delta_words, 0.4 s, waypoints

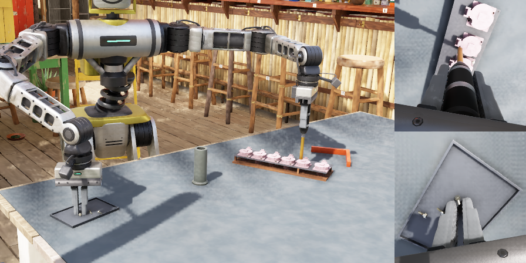R -284 574 1202, 0 100 0, -100 0 -10, 8. L 348 428 1559, 1 100 0, -39 0 -92, 30. Base. Camera 589, 1 29 96, 100 -2 0

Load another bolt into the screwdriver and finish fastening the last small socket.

R left 1 near 1 close 8 L right 1 down 6 away 1 tipaway 0 close 30 B500500500
